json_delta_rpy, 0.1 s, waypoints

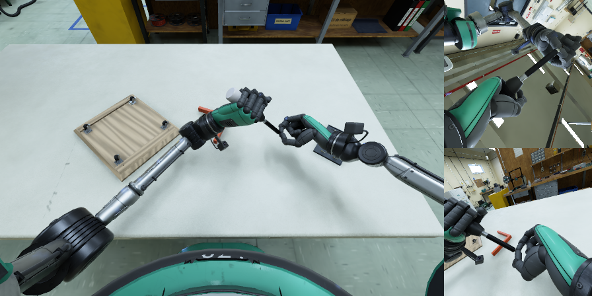R 441 -162 125, 8 83 -55, 100 -5 8, 0, tips 17 41 106, 19 53 108, 7 45 63, -10 43 56, -22 42 51. L 485 -100 255, 70 -57 43, 72 58 -38, 0, tips 35 -64 102, 20 -37 68, 6 -36 68, -9 -32 63, -21 -31 61. Base. Head 0 52. Camera 111 0 562, 54 0 -84, 0 -100 0

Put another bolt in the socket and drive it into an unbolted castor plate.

{"right": {"position": {"x": -0.1, "y": -0.2, "z": 0.1}, "rotation": {"roll": -0.6, "pitch": -0.2, "yaw": 0.2}, "thumb": {"thumb_x": 1.1, "thumb_y": 5.7, "thumb_z": -3.0}, "index": {"index_x": 1.0, "index_y": -5.8, "index_z": -3.4}, "middle": {"middle_x": 0.0, "middle_y": 0.1, "middle_z": 0.5}, "ring": {"ring_x": -0.1, "ring_y": 0.4, "ring_z": 0.4}, "little": {"little_x": 0.8, "little_y": -0.8, "little_z": 1.6}}, "left": {"position": {"x": 5.8, "y": 5.3, "z": -5.7}, "rotation": {"roll": 0.4, "pitch": 6.5, "yaw": 6.5}, "thumb": {"thumb_x": -0.2, "thumb_y": -1.9, "thumb_z": -0.2}, "index": {"index_x": 0.8, "index_y": -8.0, "index_z": -11.8}, "middle": {"middle_x": -1.1, "middle_y": -8.1, "middle_z": -7.9}, "ring": {"ring_x": -0.7, "ring_y": -9.0, "ring_z": -8.8}, "little": {"little_x": 0.0, "little_y": -8.3, "little_z": -12.9}}, "base": {"forward": 0.0, "left": -0.7, "turn_left": 0.0}, "head": {"pan": 0.1, "tilt": 0.0}}
